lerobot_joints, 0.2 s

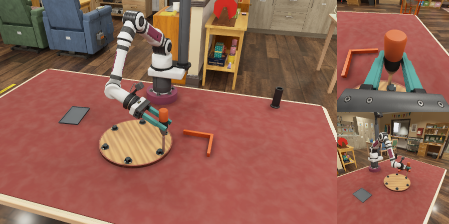R joints 10 49 99 53 85 10, 453 151 154, 16 91 -38, 99 -17 0, 34. Camera 1225 368 724, -81 -22 -54, -27 96 1
{"j1.pos": 9.8, "j2.pos": 48.6, "j3.pos": 98.9, "j4.pos": 53.3, "j5.pos": 84.5, "j6.pos": 9.9, "grip.pos": 43}

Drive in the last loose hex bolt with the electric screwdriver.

{"j1.pos": 9.7, "j2.pos": 49.1, "j3.pos": 98.7, "j4.pos": 53.3, "j5.pos": 84.4, "j6.pos": 9.8, "grip.pos": 31}
